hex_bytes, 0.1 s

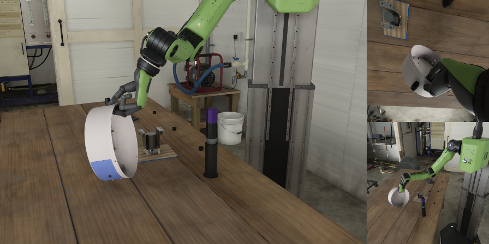R -202 260 970, -94 35 0, 34 93 -15, 0, tips 17 45 122, 22 53 124, 7 54 123, -10 43 56. Base. Camera 508, 0 31 95, 100 1 0

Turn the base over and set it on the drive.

8117EB8318487547C5FFF800800800800800800800800800800800800800800800
